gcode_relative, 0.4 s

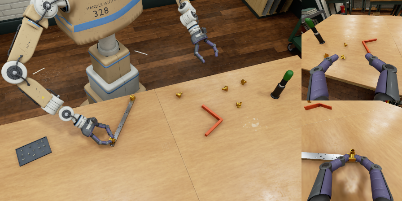R 461 -337 36, 72 42 -55, 52 -85 2, 8, tips 0 -13 145, 0 11 145. L 499 297 187, 87 -16 -47, -18 -98 0, 70, tips 0 44 146, 0 -43 147. Base. Camera 1005 -581 1131, -43 40 -81, 67 74 1

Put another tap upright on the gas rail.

T1 G91 G1 X0.3 Y0.0 Z-2.5 A0.0 B0.0 C0.0 S0.0
T1 M100 (index) 0.0 -1.1 0.1
T2 G91 G1 X0.0 Y0.0 Z0.0 A0.0 B0.0 C0.0 S70.4
